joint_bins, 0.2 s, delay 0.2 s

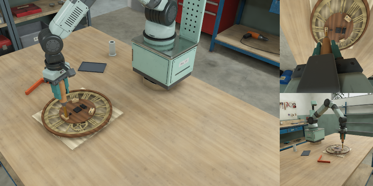R joints -8 48 -18 90 19 45 55, 539 -65 173, 1 0 -100, -96 -29 -1, 34. Camera 889 698 791, -57 -54 -62, -70 71 2

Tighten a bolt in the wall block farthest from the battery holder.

128 128 128 128 128 128 128 1
